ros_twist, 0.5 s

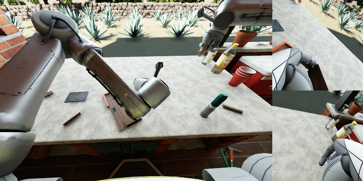R 616 -383 319, -10 15 -98, 71 -68 -18, 30, tips 14 19 123, 16 83 123, 7 47 80, -11 44 71. L 519 -93 216, 65 -55 -52, -48 -83 28, 99, tips 9 7 134, 26 -109 136, 6 -108 136, -11 -47 60. Base. Camera 136 -6 545, 69 -3 -72, -4 -100 0

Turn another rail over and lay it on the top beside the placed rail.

right_twist: {linear: {x: 0.010, y: -0.056, z: -0.002}, angular: {x: -0.27, y: -0.18, z: 0.11}}
right_gripper: {position: 0.030}
right_thumb: {thumb_x: 0.000, thumb_y: 0.000, thumb_z: 0.000}
right_index: {index_x: 0.000, index_y: 0.000, index_z: 0.000}
right_middle: {middle_x: 0.000, middle_y: 0.000, middle_z: 0.000}
right_ring: {ring_x: 0.000, ring_y: 0.000, ring_z: 0.000}
left_twist: {linear: {x: -0.036, y: 0.050, z: -0.056}, angular: {x: 0.26, y: 0.58, z: 0.31}}
left_gripper: {position: 0.084}
left_thumb: {thumb_x: 0.000, thumb_y: 0.000, thumb_z: 0.000}
left_index: {index_x: 0.000, index_y: 0.000, index_z: 0.000}
left_middle: {middle_x: 0.000, middle_y: 0.000, middle_z: 0.000}
left_ring: {ring_x: 0.000, ring_y: 0.000, ring_z: 0.000}
cmd_vel: {linear: {x: 0.000, y: 0.000}, angular: {z: 0.000}}
